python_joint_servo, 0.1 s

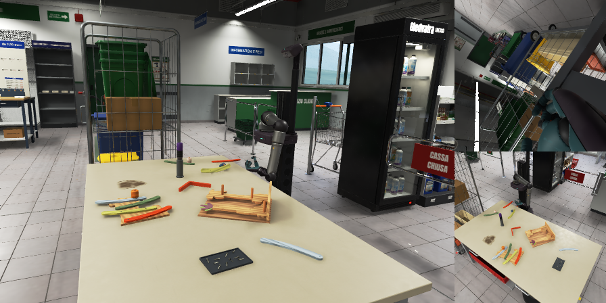R joints -75 93 -10 80 -40 102 -8, 291 152 19, 19 -61 77, 36 -69 -63, 23, tips 16 20 106, 16 73 108, 6 44 74, -10 40 66, -22 39 59. Torso joints 641. Base. Camera 1324 2180 573, -38 -90 -22, -92 38 3
arm.servo_j([-1.301, 1.628, -0.179, 1.397, -0.690, 1.782, -0.133])
arm.gripper.move(0.023)
arm.move_thumb(0.016, 0.020, 0.106)
arm.move_index(0.016, 0.073, 0.108)
arm.move_middle(0.006, 0.044, 0.074)
arm.move_ring(-0.010, 0.040, 0.066)
arm.move_little(-0.022, 0.039, 0.059)
torso.move(0.641)
base.move(0.000, 0.000, 0.000)

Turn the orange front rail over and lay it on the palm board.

arm.servo_j([-1.287, 1.576, -0.223, 1.380, -0.623, 1.779, -0.012])
arm.move_thumb(0.016, 0.020, 0.107)
arm.move_little(-0.021, 0.039, 0.059)
